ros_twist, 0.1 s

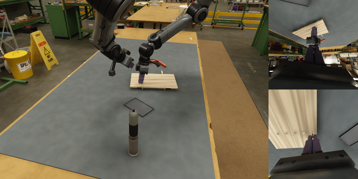R 335 57 54, 9 9 -99, -71 71 0, 6. L 303 198 230, 12 -76 -64, 98 0 17, 9. Base. Camera -255 855 626, 53 -65 -54, -78 -63 1

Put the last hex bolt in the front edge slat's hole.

right_twist: {linear: {x: 0.002, y: 0.003, z: -0.004}, angular: {x: 0.00, y: 0.00, z: 0.00}}
right_gripper: {position: 0.000}
left_twist: {linear: {x: -0.004, y: 0.002, z: 0.003}, angular: {x: 0.00, y: 0.00, z: 0.00}}
left_gripper: {position: 0.010}
cmd_vel: {linear: {x: 0.000, y: 0.000}, angular: {z: 0.00}}
